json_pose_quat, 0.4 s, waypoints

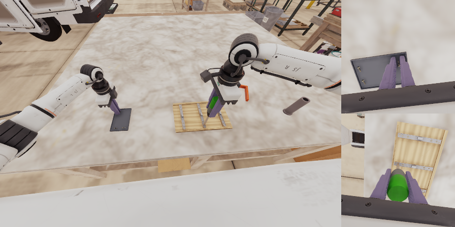R 416 -216 151, 0 2 -100, 100 -2 0, 37. L 560 261 15, 0 0 -100, 100 -4 0, 11. Base. Camera 141 -7 556, 56 -6 -82, -11 -99 0
{"right": {"position": [0.416, -0.216, 0.151], "rotation": [0.005, -0.714, -0.700, -0.009], "gripper": 0.037}, "left": {"position": [0.560, 0.261, 0.015], "rotation": [0.000, 0.722, 0.692, 0.001], "gripper": 0.011}, "base": [0.000, 0.000, 0.000]}

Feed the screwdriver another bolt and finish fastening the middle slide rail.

{"right": {"position": [0.415, -0.216, 0.147], "rotation": [0.007, -0.714, -0.700, -0.009], "gripper": 0.027}, "left": {"position": [0.561, 0.261, 0.014], "gripper": 0.000}}
